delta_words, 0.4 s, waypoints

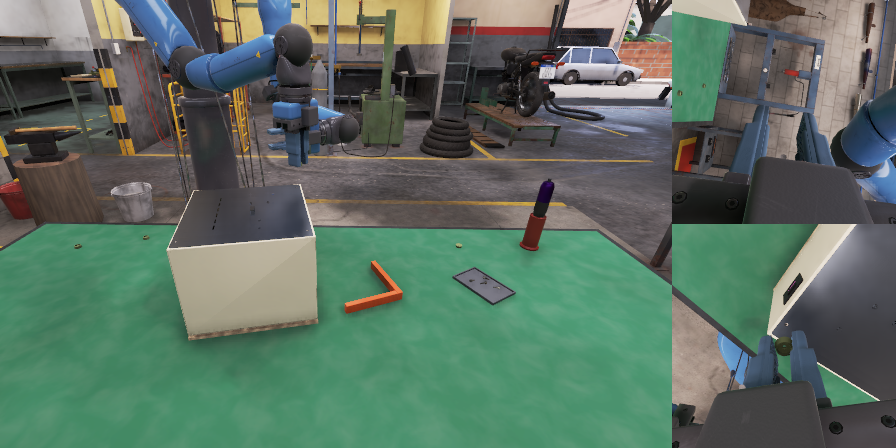R -82 224 741, 0 100 0, -54 0 -84, 16. L -157 214 880, -85 1 -53, -1 -100 0, 28. Base. Camera 492, 0 46 89, 100 -1 0

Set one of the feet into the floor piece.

R left 2 down 10 close 4 L tipaway 0 B500500500
